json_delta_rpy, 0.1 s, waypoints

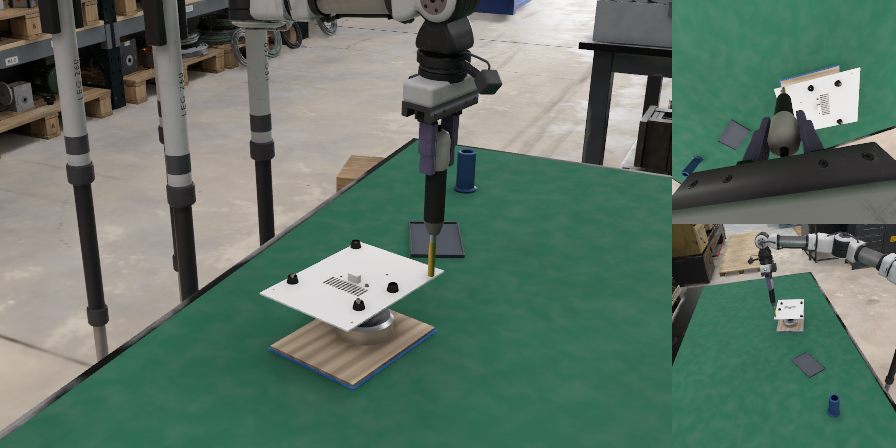R 759 -397 278, -4 4 -100, -24 -97 -3, 34. Base. Camera 1157 -1436 670, -43 81 -40, 88 47 -1

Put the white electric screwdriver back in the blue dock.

{"arm": {"position": {"x": 4.0, "y": -1.1, "z": -0.1}, "rotation": {"roll": 0.4, "pitch": 1.3, "yaw": -0.1}, "grip": 0.00}, "base": {"forward": -0.1, "left": 0.0, "turn_left": 0.0}}
